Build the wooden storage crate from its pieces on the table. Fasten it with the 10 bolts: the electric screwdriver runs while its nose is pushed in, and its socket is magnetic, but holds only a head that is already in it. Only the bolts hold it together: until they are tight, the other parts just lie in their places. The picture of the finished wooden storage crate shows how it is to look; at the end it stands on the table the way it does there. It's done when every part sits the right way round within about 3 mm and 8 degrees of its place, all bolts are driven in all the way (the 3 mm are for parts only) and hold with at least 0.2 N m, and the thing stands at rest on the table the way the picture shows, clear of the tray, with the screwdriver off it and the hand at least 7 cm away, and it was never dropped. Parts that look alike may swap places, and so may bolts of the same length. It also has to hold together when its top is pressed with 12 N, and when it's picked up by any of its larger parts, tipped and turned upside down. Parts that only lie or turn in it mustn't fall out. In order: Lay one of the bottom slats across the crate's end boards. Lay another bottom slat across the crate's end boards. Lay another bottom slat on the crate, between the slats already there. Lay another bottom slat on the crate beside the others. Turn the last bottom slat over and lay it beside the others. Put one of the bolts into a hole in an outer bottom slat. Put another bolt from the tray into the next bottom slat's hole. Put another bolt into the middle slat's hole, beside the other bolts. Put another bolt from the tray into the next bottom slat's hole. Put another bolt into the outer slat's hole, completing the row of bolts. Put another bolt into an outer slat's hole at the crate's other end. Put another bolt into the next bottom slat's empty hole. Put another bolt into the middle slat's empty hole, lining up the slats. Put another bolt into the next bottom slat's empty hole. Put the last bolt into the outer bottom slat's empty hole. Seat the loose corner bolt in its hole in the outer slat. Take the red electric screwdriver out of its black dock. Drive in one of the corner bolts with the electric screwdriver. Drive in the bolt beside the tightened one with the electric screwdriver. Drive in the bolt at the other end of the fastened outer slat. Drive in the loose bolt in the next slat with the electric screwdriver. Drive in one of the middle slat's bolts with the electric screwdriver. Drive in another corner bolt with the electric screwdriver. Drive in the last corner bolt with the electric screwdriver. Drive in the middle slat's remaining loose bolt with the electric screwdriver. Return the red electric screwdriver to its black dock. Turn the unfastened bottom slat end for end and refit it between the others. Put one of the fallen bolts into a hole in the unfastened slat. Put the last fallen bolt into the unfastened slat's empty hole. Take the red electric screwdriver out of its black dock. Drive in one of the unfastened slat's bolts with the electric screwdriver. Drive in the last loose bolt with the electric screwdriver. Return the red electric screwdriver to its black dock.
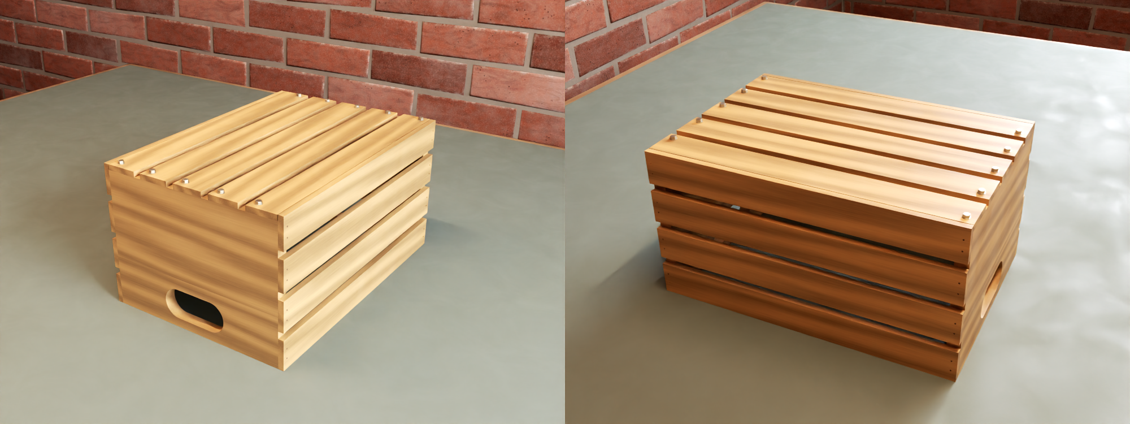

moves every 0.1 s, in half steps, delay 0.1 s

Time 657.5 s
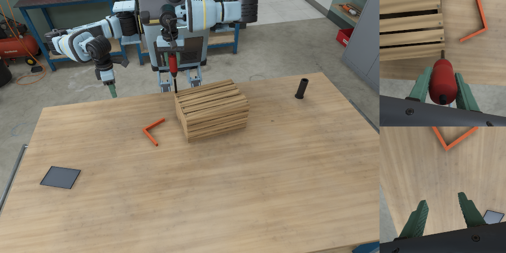C546 R410669468500600501530501405052e349630512 L476652491501600500400501502037e553601503

L510464465
L514496450
L513514452
L508514467
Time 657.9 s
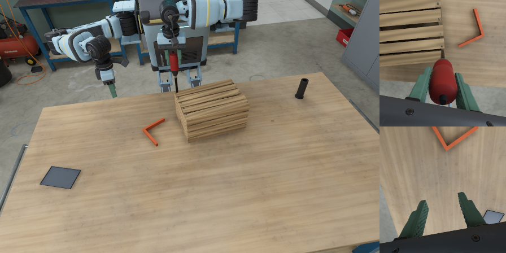C546 R410669468500600501530501405052e349630512 L479648482501600500400501502037e553600503

L504508483498500500500
hold
hold
hold
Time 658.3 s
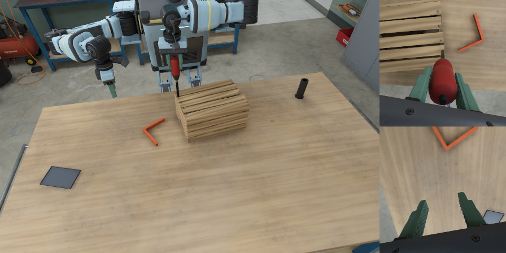C546 R410669468500600501530501405052e349630512 L480649479501600499400501502037e553602502

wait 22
L500500502
L499504508
L499508512
L499510510
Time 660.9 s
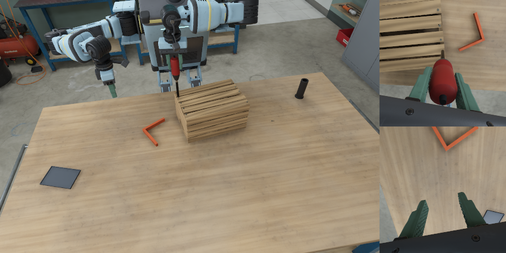C546 R410669468500600501530501405052e349630512 L479650480501600499400501502037e553602502

L501508506
L500508504
L500508502
L500506500
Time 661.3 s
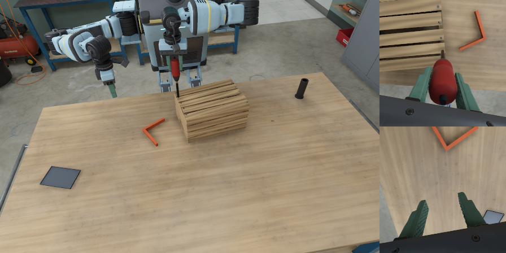C546 R410669468500600501530501405052e349630512 L479653482501600499400501502037e554603502

L500508500
hold
hold
hold
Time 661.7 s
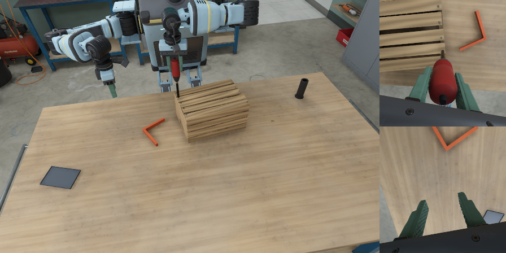C546 R410669468500600501530501405052e349630512 L479653482501600499400501502037e554604502

L500506500
hold
hold
L500506500
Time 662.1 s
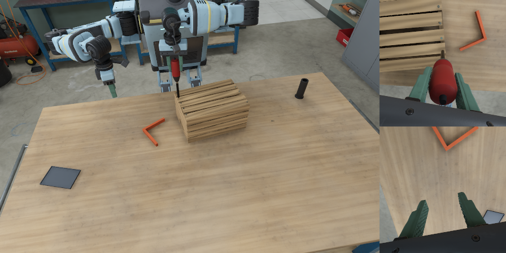C546 R410669468500600501530501405052e349630512 L480653482501600499400501502037e554604502

L500508500
hold
L498506500
hold
